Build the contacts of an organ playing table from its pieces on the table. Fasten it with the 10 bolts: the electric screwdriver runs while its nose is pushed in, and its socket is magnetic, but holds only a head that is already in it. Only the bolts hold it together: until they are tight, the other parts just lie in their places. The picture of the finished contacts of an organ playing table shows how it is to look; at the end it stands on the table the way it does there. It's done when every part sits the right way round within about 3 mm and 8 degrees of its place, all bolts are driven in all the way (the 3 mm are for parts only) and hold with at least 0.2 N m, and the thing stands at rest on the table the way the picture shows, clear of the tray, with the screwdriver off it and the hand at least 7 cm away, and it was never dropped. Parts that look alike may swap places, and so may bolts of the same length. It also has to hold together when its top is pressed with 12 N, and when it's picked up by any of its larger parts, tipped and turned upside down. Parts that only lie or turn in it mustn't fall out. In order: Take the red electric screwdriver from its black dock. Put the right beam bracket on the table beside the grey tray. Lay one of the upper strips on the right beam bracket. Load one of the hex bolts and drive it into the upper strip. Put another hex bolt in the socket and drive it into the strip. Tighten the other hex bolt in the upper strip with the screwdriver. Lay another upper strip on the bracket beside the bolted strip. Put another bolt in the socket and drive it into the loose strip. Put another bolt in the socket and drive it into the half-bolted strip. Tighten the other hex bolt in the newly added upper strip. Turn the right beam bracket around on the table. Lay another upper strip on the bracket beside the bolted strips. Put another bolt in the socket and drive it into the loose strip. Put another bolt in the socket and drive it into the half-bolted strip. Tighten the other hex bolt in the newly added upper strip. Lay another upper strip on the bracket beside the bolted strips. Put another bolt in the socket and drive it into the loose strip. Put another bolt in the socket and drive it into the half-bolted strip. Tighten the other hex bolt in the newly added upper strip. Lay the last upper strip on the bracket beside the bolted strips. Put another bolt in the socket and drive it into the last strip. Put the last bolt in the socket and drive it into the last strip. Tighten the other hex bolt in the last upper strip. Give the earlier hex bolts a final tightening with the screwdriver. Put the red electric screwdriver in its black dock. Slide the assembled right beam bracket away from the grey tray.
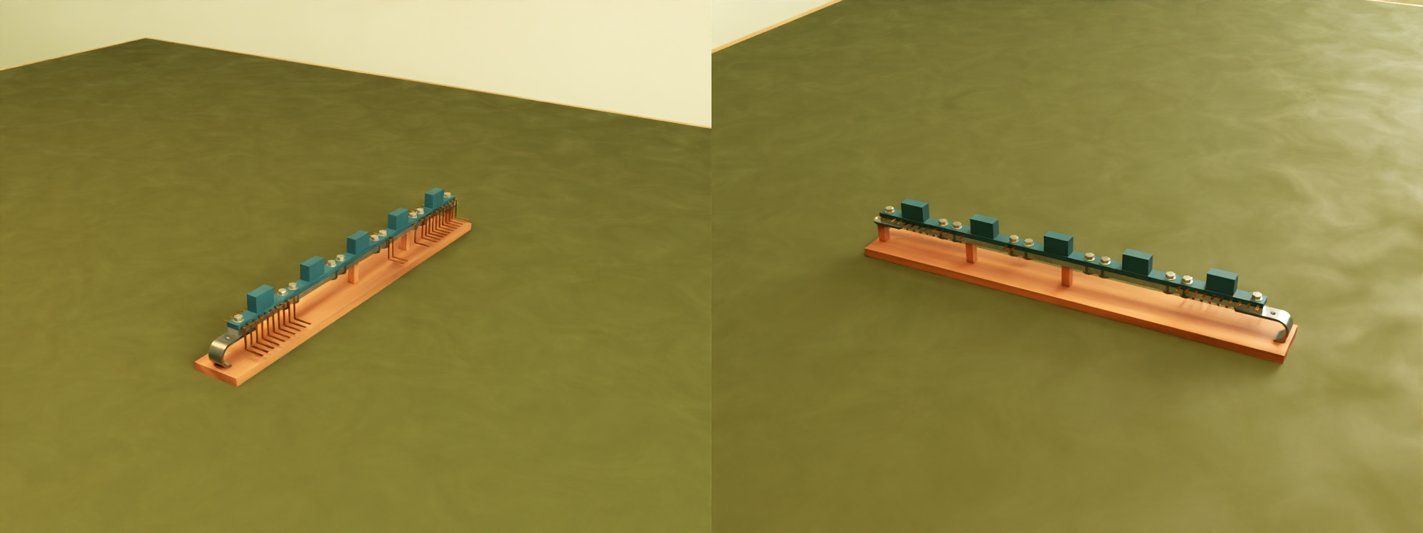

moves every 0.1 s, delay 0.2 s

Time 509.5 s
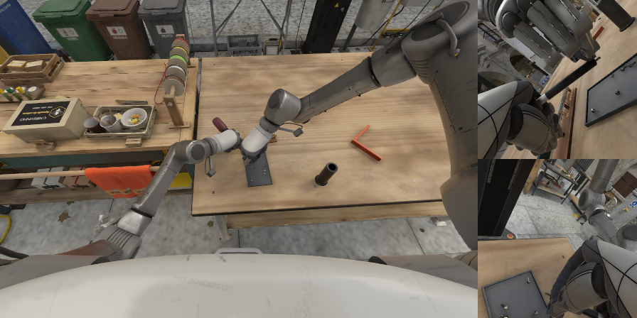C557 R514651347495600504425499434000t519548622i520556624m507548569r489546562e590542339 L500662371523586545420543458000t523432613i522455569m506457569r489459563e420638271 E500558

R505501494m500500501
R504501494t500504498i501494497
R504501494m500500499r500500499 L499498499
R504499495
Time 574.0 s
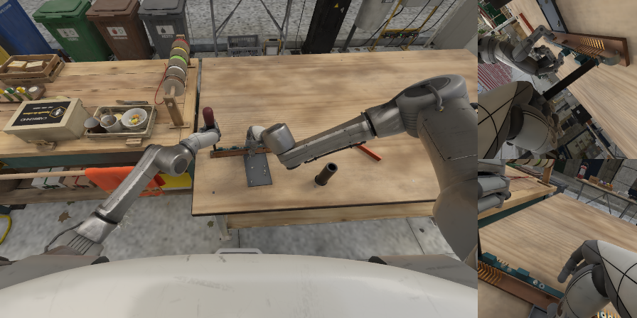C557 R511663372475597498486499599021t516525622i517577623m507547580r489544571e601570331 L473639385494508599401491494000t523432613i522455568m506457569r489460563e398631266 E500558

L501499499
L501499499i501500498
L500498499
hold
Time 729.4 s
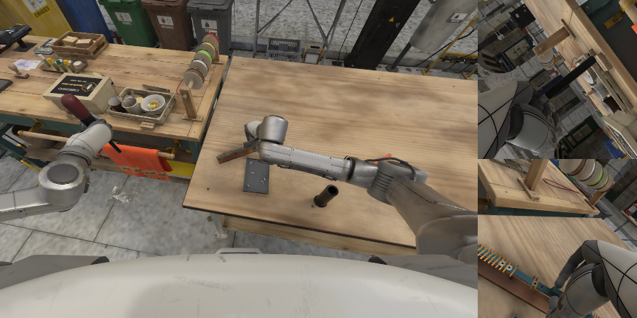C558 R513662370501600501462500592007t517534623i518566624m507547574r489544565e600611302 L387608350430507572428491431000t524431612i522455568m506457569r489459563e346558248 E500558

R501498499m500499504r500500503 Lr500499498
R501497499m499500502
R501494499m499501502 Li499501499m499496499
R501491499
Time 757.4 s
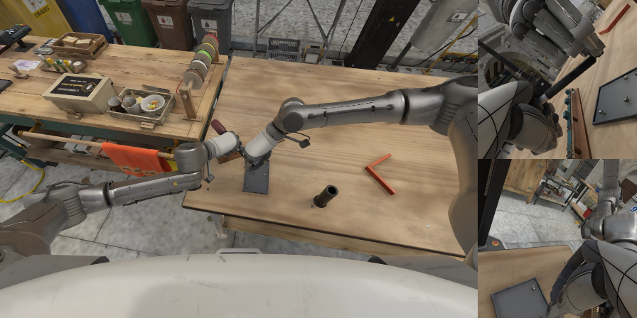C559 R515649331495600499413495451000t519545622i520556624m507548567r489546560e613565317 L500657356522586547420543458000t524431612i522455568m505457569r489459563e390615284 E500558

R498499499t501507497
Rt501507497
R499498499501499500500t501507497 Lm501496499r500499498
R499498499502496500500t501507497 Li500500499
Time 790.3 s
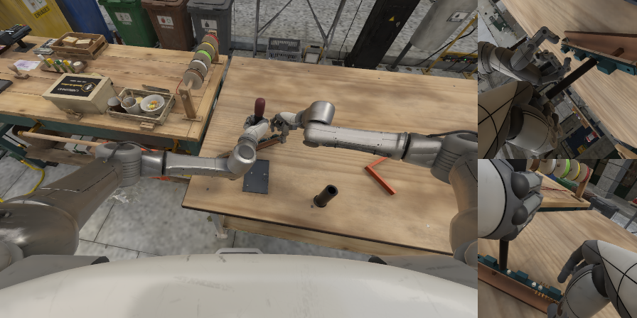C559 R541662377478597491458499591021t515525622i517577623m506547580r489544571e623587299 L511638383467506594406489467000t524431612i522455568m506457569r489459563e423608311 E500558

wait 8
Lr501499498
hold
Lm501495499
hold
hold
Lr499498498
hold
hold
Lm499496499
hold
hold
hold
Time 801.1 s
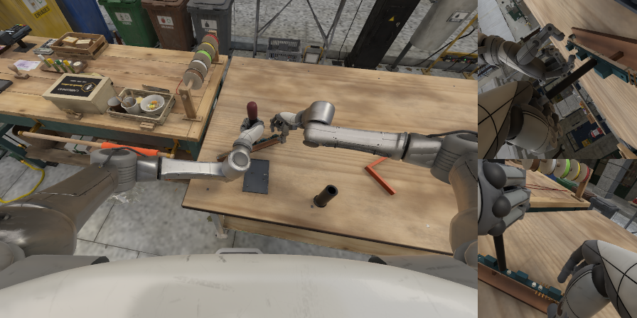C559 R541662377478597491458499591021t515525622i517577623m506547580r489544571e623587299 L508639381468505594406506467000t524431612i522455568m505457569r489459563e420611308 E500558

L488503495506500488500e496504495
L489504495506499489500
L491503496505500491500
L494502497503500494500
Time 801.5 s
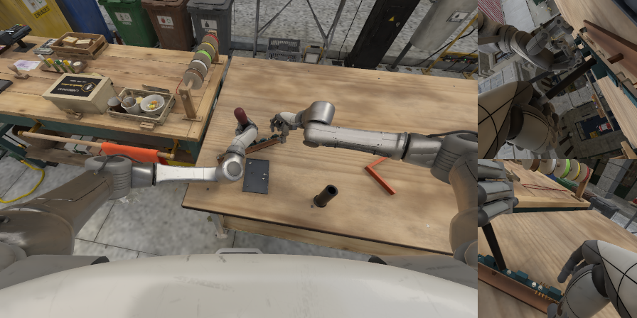C559 R541662377478597491458499591021t515525622i517577623m506547580r489544571e623587299 L503641379468504595409526468000t524431612i522455568m506457569r489460563e416613304 E500558

L496500498502500496500r500498498
L498498498m499496499
L498495499
L498493499
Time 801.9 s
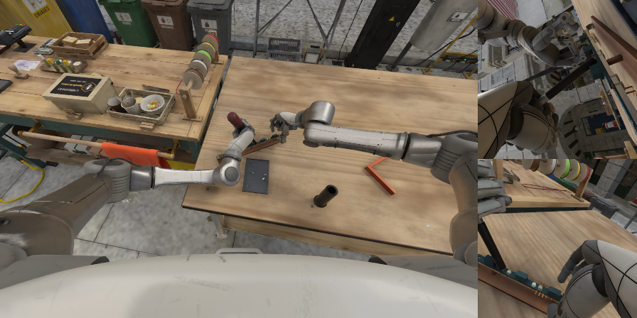C559 R541662377478597491458499591021t515525622i517577623m506547580r489544571e623587299 L501642379469503595412536470000t524431612i522455568m506457569r489460563e415615302 E500558

L499493499
R499499499 L499494498500499500500
hold
L499497499
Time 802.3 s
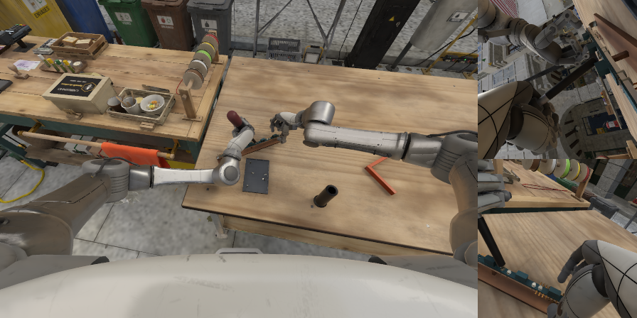C559 R541662377478597491458499591021t515525622i517577623m506547580r489544571e623586299 L501640378469502595411535470000t524431612i522455568m506457569r489459563e414614302 E500558

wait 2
L499499499
hold
Li499501499r500498497
hold
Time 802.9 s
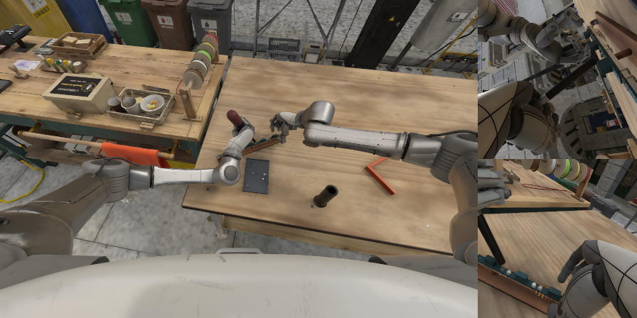C559 R541662377478597491458499591021t515525622i517577623m506547580r489544571e623587299 L500639378468502595412535469000t524431612i522455568m506457569r489459563e414614302 E500558

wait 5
Li500500499m501496499
hold
Lr499498498
hold
hold
Lm499496499
hold
hold
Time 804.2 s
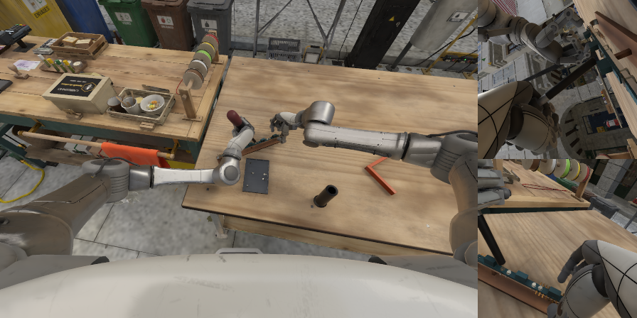C559 R541662377478597491458499591021t515525622i517577623m506547580r489544571e623587299 L500639378468502595412535469000t524431612i522455568m506457569r489459563e414614302 E500558

hold
hold
Li500500499
Lr500498498
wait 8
Lr500499498
hold
hold
hold
Lm501495499
hold
hold
Li500501499
hold
Lm499496499r500498498
hold
hold
R499498499 L499497499
R499495499 L498493498
R499490498500499500500 L495487495
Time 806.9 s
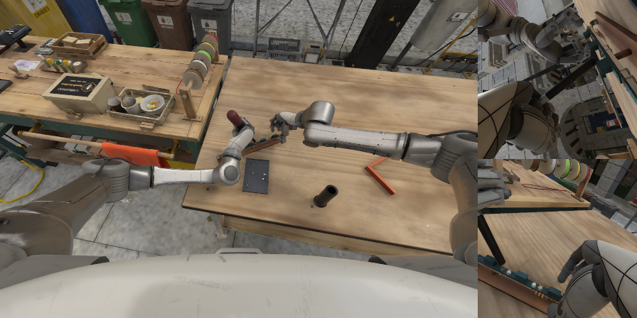C559 R541662377478597491458499591021t515525622i517577623m506547580r489544571e623587299 L500639378468502595412535469000t524431612i522455568m506457569r489459563e414614302 E500558

R498484496500494499500 L491481491
R496480492501488498500 L486477487498501499500i500500499e479490500
R494480486502480498500 L479477485496502497500
R491484480502473497500t500502500i500498500 L472482485493503495500
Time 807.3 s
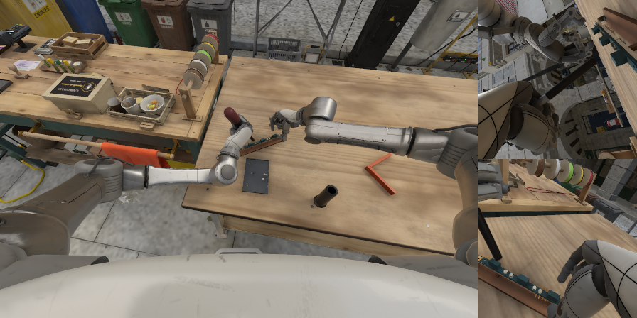C559 R540657376479597490453499588021t515525622i517577623m506547580r489544571e624583300 L498633376468503595412535469000t524431612i522455568m506457569r489459563e411613302 E500558

R490489476502468497500t501506500i501495500 L467490486489505491500
R489493473503466497500t501509500i501491500 L464496488484507488500e453476486
R487496471503466497500t502511500i501489500 L464502489480509487500
R487499469503466497500t500502499i500498499 L466506490478510486500
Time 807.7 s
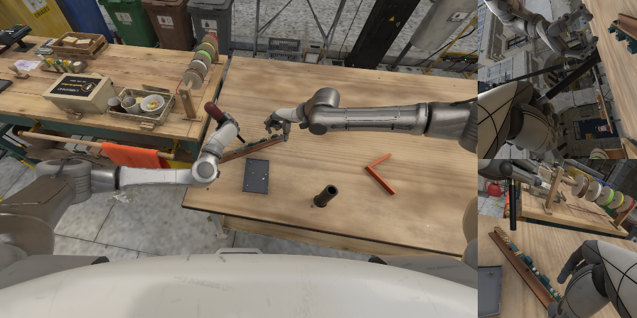C559 R537652368488598487421498561016t516528622i518574624m506547580r489544571e625567306 L486628370476518595413540470000t524431612i523455568m506457569r489459563e395607298 E500558

R487501468504465498500t501506498i501494498m500500497r500500498 L468512490476510486500e458466481
R488502467504465499500t500506498i501493497m500500496r500500497 L471516489475510486500
R488502467504465500500t501507499r500500497 L476519489474510487500i499500499m500495499e471470483
R488504467503465500500i500496499m500500497r500500497 L480521489473511489500
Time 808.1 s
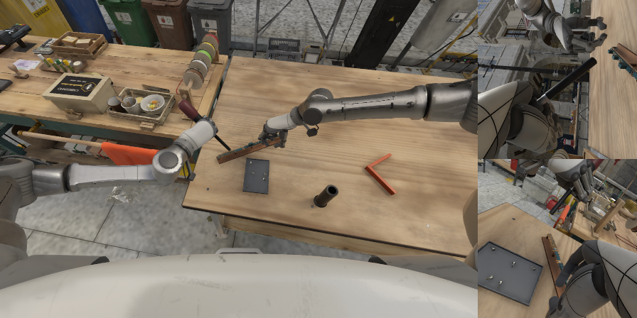C559 R532652355498600491401499515005t517535621i519566622m506547578r489544570e621559312 L473633365496552585418547468000t524431612i523455568m506457569r489459563e375594290 E500558

R489507469503466500500t500503500i500498500m500500497r500500497 L485522490474511490500
R489510469503466501500i500498500m500500497r500500497 L489522491476509491500
R491511472503467502500t499496502i499503503m500500506r500500505e482513509 L493517494481507494500
R493512477503471502500t499496502 L497511496487505497500
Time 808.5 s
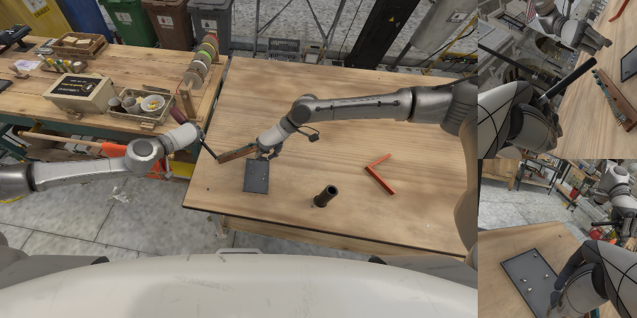C559 R528655342501600497407499464000t518541621i519561621m507547574r489544566e617563315 L467644358518579559420547462000t524431612i522455568m506457569r489459563e365585282 E500558

R495512483502479501500
R497509489501487500500m500501502
R500504494501494500500 L501498499500500500500
R500501497500498500500
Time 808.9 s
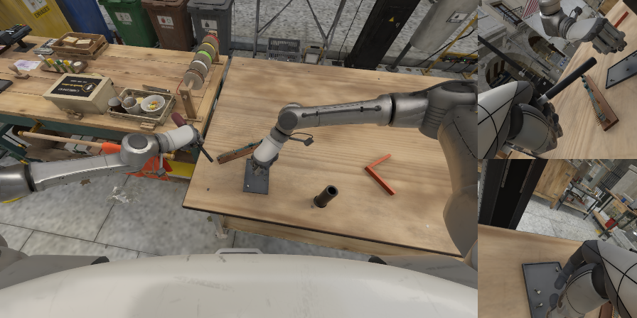C559 R523660337499600501427500432001t518538622i518564624m507546580r489544571e610568321 L464648359524586545420544459000t524431612i522455568m506457569r489459563e364585282 E500558

Li500501499
L500499499
Lr499498497
Lm500496499
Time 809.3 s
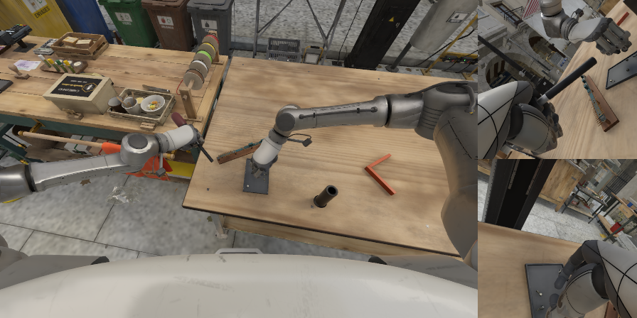C559 R524661333499600501429500430001t518538622i518564624m507547580r489544572e610570318 L466649356525586545420544460000t524431612i522455568m506457569r489459563e364586280 E500558

hold
Lr500498497
hold
Li500500499
hold
L500498499501500501500
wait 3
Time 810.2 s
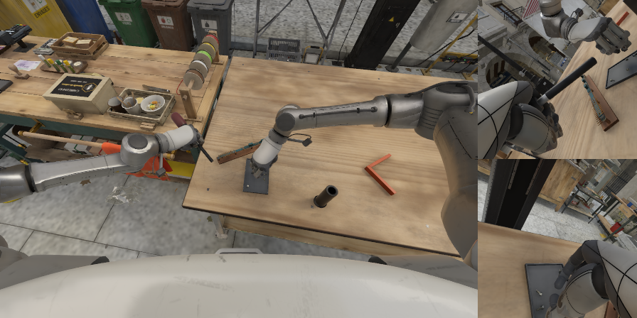C559 R524661333499600501429500430001t518538622i518564624m507547580r489544572e610570318 L466649356525586545420544460000t524431612i522455568m506457569r489459563e364586280 E500558

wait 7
Lr500498498
hold
Lm500496498
hold
hold
hold
hold
hold
hold
Lm500495499
hold
hold
hold
Lr500499497
hold
hold
hold
hold
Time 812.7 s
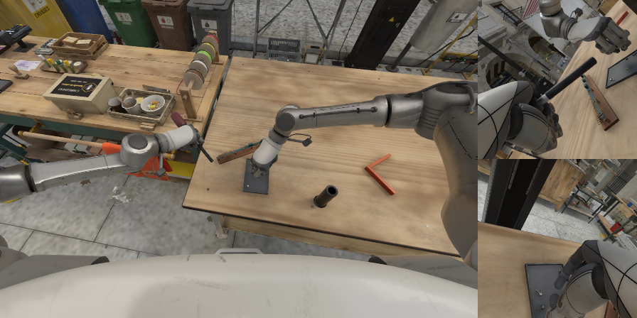C559 R524661333499600501429500430001t518538622i518564624m507547580r489544572e610570318 L466649356525586545420544460000t524431612i522455568m506457569r489459563e364586280 E500558

Lr500498498
R501501498
R502503497
R502506494
R503509493
R503510492
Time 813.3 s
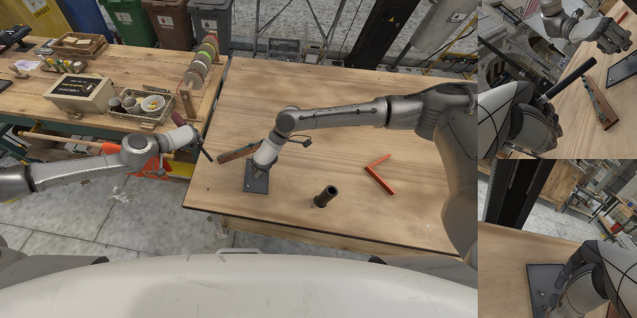C559 R525663332499600501429500430001t518538622i518564624m507547580r489544572e610570318 L466649356525586545420544460000t524431612i522455568m506457569r490459563e364586280 E500558

R503511493500500501500
R502510495
R502507497
R502505498
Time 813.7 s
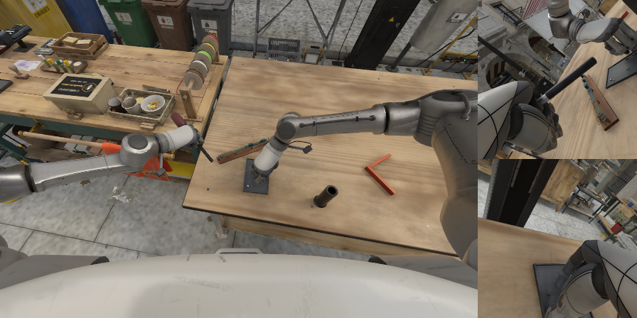C559 R526667329498600501429499430001t518538622i518564624m507547580r489544572e610573316 L466649356525586545420544460000t524431612i522455568m506457569r490459563e364586280 E500558

R501504498
Lm499495499
R501501499
hold
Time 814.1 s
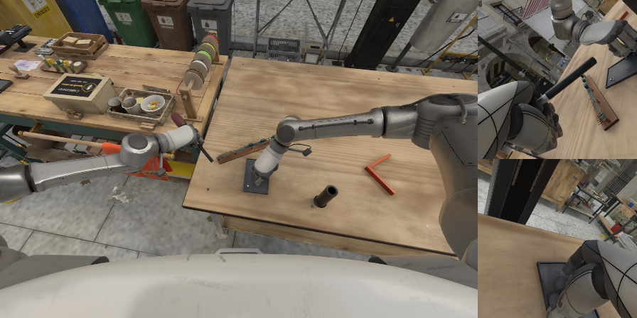C559 R526670329498600501429499430001t518538622i518564624m507547580r489544572e610575316 L466649357525586545420544460000t524431612i522455568m506457569r490459563e364586280 E500558

hold
Rt500499500
hold
Ri500499499
Lr499499498
Rt500501500i500497499 Lm500496499
Rt501504500i501495500 L501498499
Lm501496499
Rt501504500i501496500
R500497499t501504500i500496500 Lr500498498
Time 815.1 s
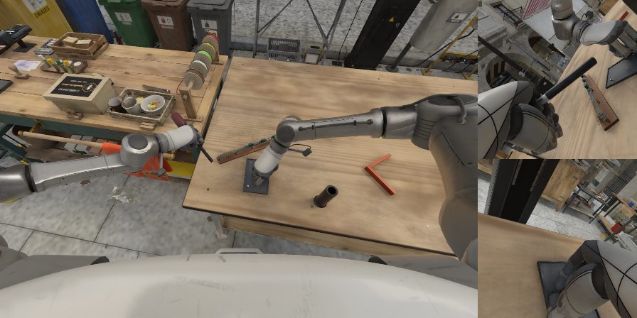C559 R526670329498600501429499430000t518539622i519562623m507547580r489544572e610575316 L466649357525586545420544460000t524431612i522455568m505457569r489459563e364586280 E500558

R500499499t501504500i500496500e498498503
Rt500502499i500498499r500500499
Rt501505498i501495497m500500497r500500497 Li500501500
Rt500506498i501494497
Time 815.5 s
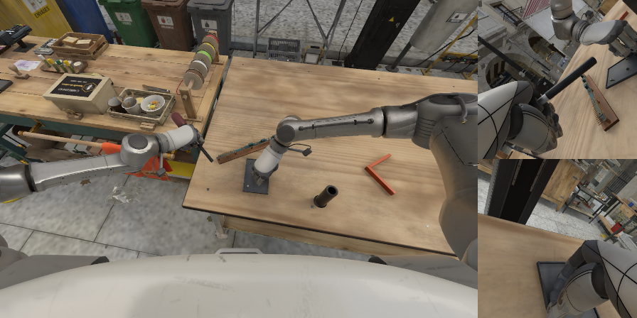C559 R526670329498600501429499430000t519544622i519558624m507547580r489544572e610575316 L466649357525586545420544460000t524431612i522455568m506457569r489459563e364586280 E500558

R501500499m500500496r500500497
Rm500500497r500500497
Rm500500497r500500497
Rt501506497m500500497r500500497 Li499500500
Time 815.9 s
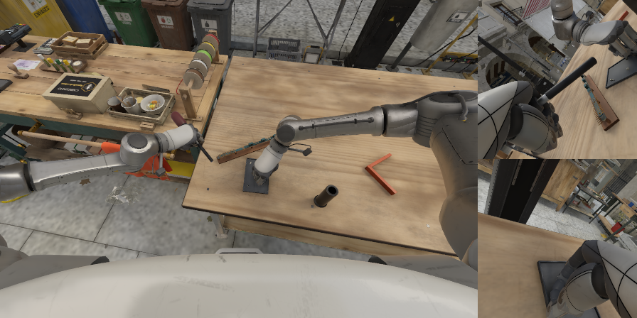C559 R526669329498600501429499430000t519545622i520557623m507547577r489544569e610574316 L466648357525586545420544460000t524431612i522455569m506457569r489459563e364585280 E500558

R500498499t501506497m500500497r500501497 Lr500498497
R500497499t501506497m500500497r500501497 Lm499495499
R501495499t501506497m500500497r500501497 Li500500499
R501494499t501506497m500500497r500501497
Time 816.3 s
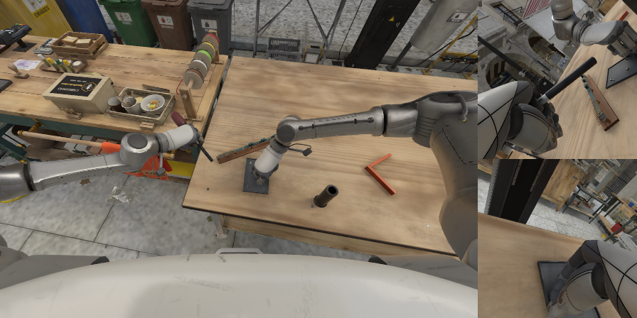C559 R526669329498600501429499430000t519544622i520556623m507547573r489544565e610574316 L466648357525586545420544460000t524431612i522455569m506457569r489459563e364585281 E500558

R500493499t501506497m500500497
R500493499t501506497m500501498r500501498
R501494499t501507497m500501498r500501499 Lm500496498
R501496499t501507497 Lr501498498
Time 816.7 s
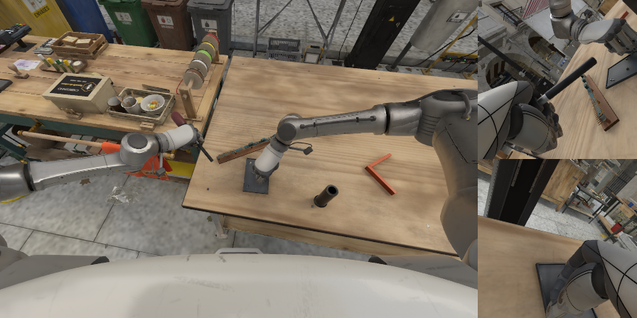C559 R526667329498600501429499430000t519544622i520556623m507547569r489545561e611573316 L466648357525586545420544460000t524431612i522455569m505457569r489459563e364585281 E500558

Rt501507497m500501499
Rt501507497
R500499499t501507497
Rt501507497
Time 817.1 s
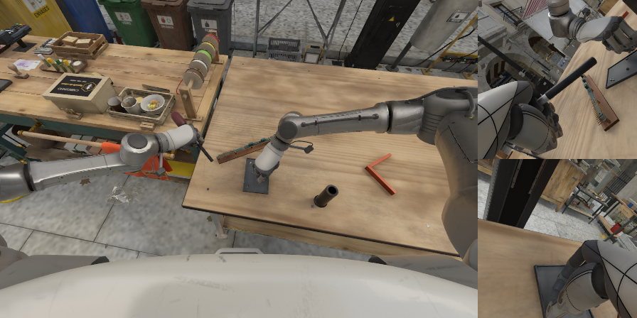C559 R526666329498600501429499430000t519544622i520556623m507549567r489546560e611572316 L466648357525586545420544460000t524431612i522455568m506457569r490459563e364585281 E500558

Rt501507497 Lr499499497
Rt501507497
Rt501507497
Rt501507497
Rt501507497 Lm501495499
Rt501507497 Lr500498498
Rt501507497
Rt501507497 Li500500499
R501497498t501507497 L502499499
R500490497500501500500t501507497 L507500500m499495499
R496481497t501507497 L514501502
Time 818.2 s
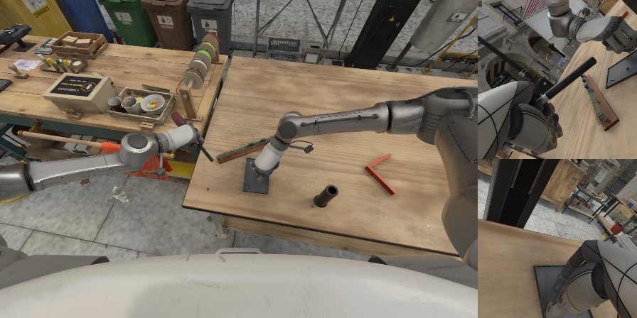C559 R526666329498600501429499430000t519544622i520556623m507549567r489546560e611572316 L466648357525586545420544460000t524431612i522455568m507457569r489459563e364585281 E500558

R491471495500502500500t501507497 L524504503
R487467496500503500500t501507497e499481506 L532506504
R484473499500503500500t501507497i501495498 L536506504e524502532
R485482501500502500500t501507497 L537506503
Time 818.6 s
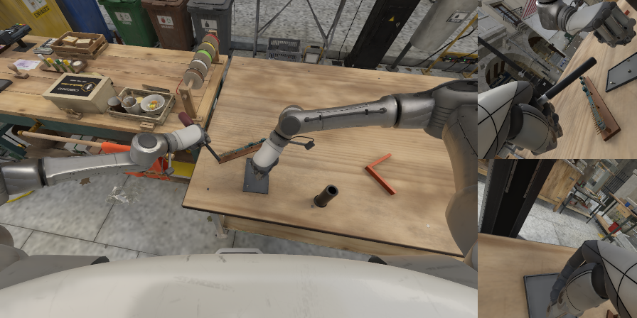C559 R523656328498600501427499432000t519545622i520556623m507549567r489546560e612568317 L474650358525586545420544460000t524431612i522455568m506457569r489459563e368586286 E500558

R490490502t501507497 L537506501e527504529
R495496502t501507497 L536506498
Rt501507497 L533506495
Rt501507497 L528506493e522506515
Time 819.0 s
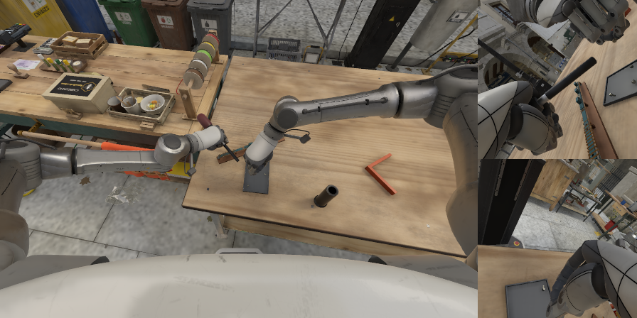C559 R518649329499600501425500433000t519545622i520556623m507549567r489546560e610563320 L489654359525586545420544460000t524431612i522455568m506457569r489459563e379589298 E500558

Rt501507497 L519503492
Rt501507497 L510501493
Rt501507497 L505500495
Rt501507497 Lr499498498
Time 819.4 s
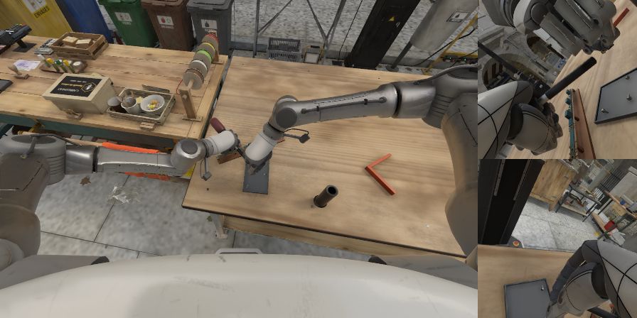C559 R517650329498600501425499433000t519545623i520556624m507549567r489546560e609563320 L500657357525586545420544460000t524431612i522455568m506457569r489459563e387592304 E500558

Rt501507497
Rt501507497 L500498498i500501499
Rt501507497
Rt501507497
Rt501507497
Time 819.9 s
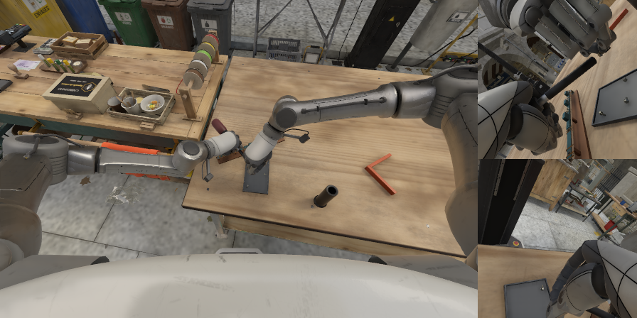C559 R517650329498600501425499433000t519545623i520556624m507549567r489546560e609563320 L501657356525586545420544460000t524431612i522455568m506457569r489459563e388592304 E500558

Rt501507497
Rt501507497 Lr500499498
Rt501507497
Rt501507497 Li500500499m501496499
Rt501507497
Rt501507497 Lr501498497
Rt501507497
Rt501507497 Lm500496498
Rt501507497
Rt501507497
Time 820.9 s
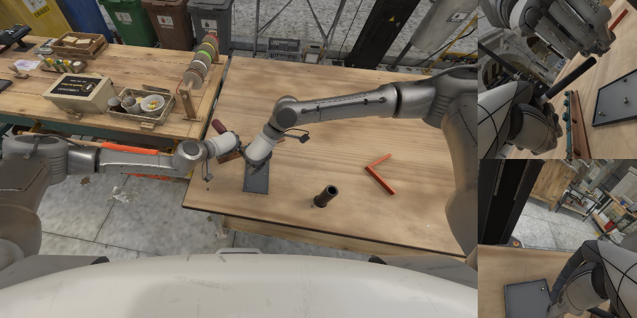C559 R517650329498600501425499433000t519545623i520556624m507549567r489546560e609563320 L501657356525586545420544460000t524431612i523455568m507457569r490459563e388592304 E500558

Rt501507497 Lm499496499r499498498
Rt501507497
Rt501507497
hold
Lm500495499
Li499501499
hold
